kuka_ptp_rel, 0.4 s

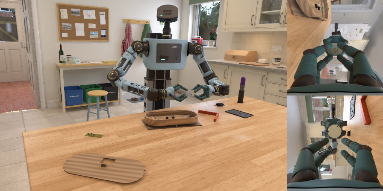R joints 19 43 -53 102 141 -45 76, 374 16 889, -1 100 1, 1 1 -100, 29, tips 19 -23 131, 19 23 131, -19 23 131, -19 -23 131. L joints 2 32 -15 99 117 -73 93, 403 76 893, 0 -100 -6, 0 -6 100, 10, tips 19 12 131, 19 -14 131, -19 -13 131, -19 13 131. Torso joints 670. Base. Camera 1670 -640 1228, -93 27 -25, 27 96 2

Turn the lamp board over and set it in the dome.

R: GRIP(29.7)
L: PTP_REL {A1 0.01, A2 -1.17, A3 -0.08, A4 -1.29, A5 0.99, A6 -0.63, A7 -1.41}
L: GRIP(0.0)
